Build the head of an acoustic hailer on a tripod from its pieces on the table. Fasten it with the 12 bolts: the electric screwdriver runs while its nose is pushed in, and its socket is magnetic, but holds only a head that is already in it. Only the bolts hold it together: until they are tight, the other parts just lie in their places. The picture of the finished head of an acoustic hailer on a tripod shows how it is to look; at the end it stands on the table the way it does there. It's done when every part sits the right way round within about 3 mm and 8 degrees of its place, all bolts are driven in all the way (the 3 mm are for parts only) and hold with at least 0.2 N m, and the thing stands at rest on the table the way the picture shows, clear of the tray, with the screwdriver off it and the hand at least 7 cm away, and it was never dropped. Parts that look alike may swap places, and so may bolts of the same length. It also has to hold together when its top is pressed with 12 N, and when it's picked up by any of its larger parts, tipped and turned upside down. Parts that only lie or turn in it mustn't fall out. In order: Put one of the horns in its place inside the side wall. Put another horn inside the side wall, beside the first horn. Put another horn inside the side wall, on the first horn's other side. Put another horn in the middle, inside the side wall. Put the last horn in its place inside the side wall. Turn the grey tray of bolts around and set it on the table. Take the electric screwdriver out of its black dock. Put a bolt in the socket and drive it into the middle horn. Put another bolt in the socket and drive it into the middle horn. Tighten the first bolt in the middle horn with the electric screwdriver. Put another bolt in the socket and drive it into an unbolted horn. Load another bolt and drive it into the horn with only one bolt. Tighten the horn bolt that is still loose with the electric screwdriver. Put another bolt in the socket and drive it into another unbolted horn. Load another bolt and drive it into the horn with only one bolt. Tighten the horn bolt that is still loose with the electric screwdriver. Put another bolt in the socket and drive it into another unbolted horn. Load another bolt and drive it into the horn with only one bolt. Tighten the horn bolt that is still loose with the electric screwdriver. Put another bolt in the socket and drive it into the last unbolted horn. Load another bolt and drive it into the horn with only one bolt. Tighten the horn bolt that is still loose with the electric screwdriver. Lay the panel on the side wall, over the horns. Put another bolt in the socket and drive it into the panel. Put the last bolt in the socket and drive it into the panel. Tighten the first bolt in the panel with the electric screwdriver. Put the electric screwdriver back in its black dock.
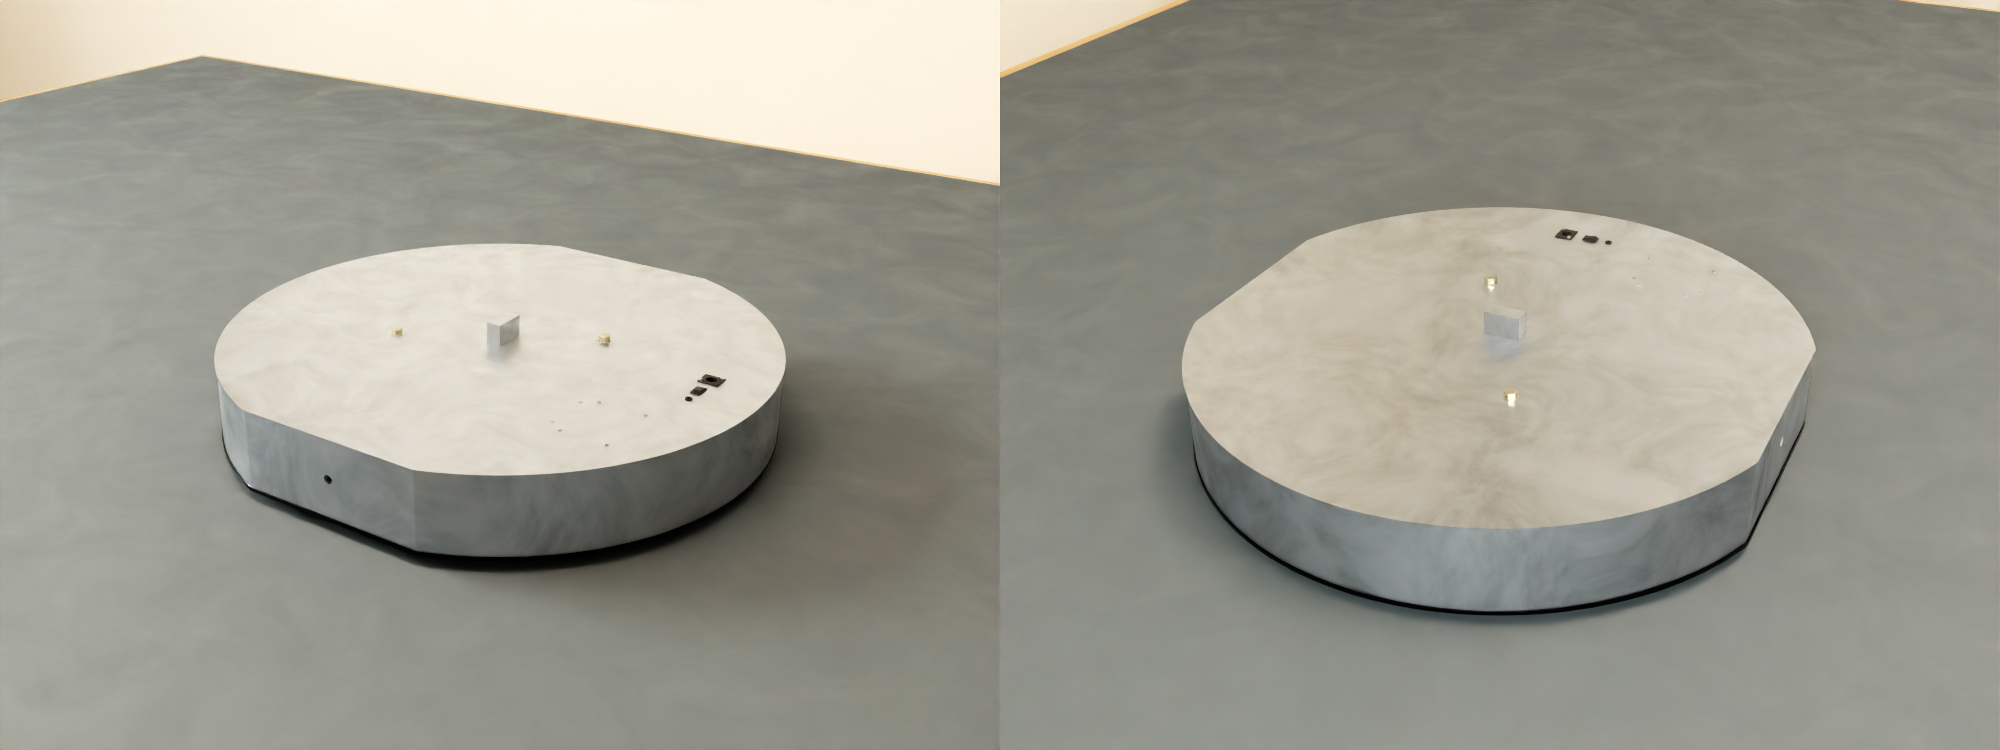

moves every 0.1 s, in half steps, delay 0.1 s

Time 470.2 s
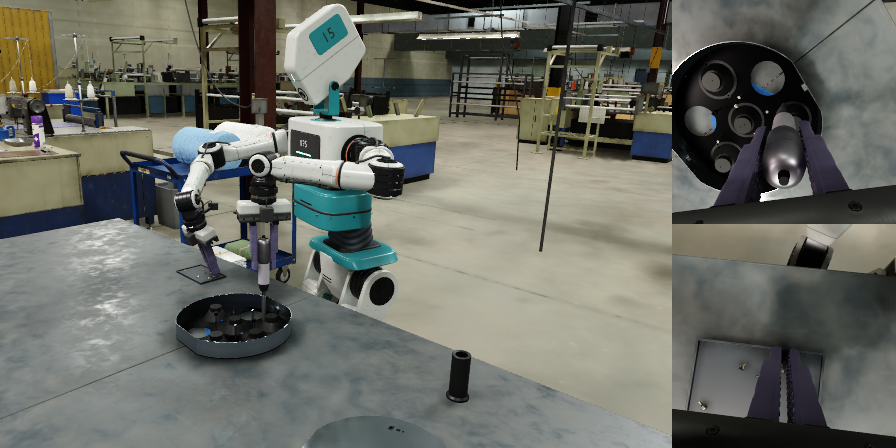C516 R407663669523594525572500430007e395575725 L459624580500600499595501532036e532560562

hold
hold
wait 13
L503498501
L503500501
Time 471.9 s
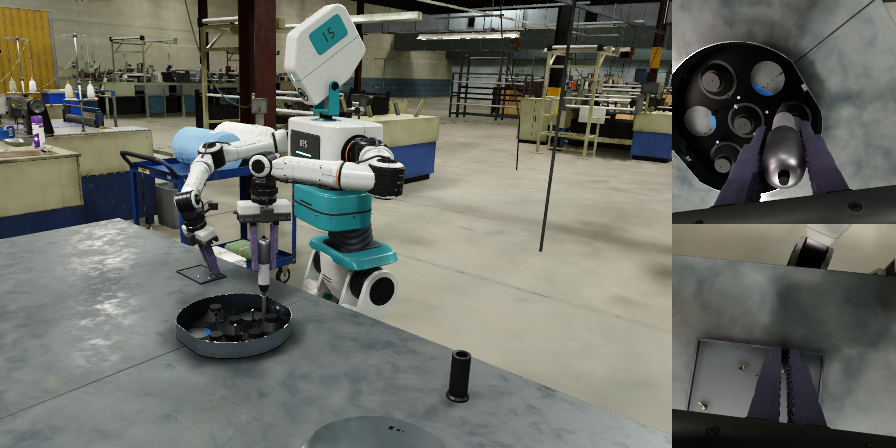C516 R407663669523594525572500430007e395575724 L460624580500600499595501532036e533560562

L500502500
hold
L500502500
hold
hold
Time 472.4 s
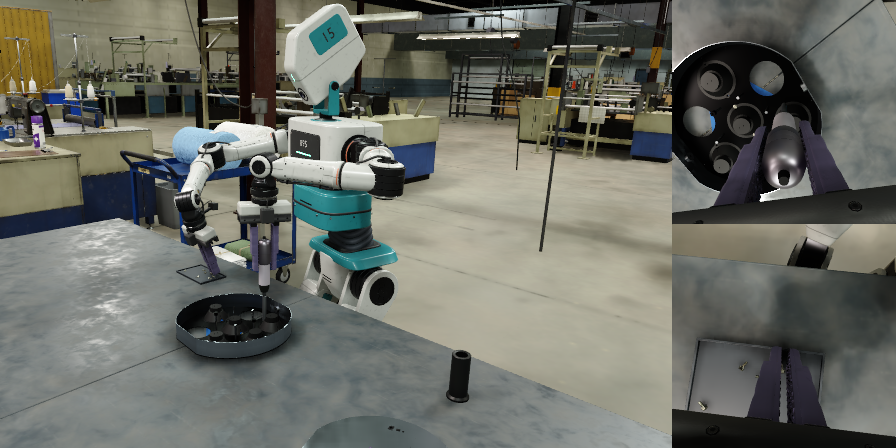C516 R407663669523594525572500430007e395575724 L460625580500600499595501532036e533561562

hold
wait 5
L497502499
L493500500
L490500499
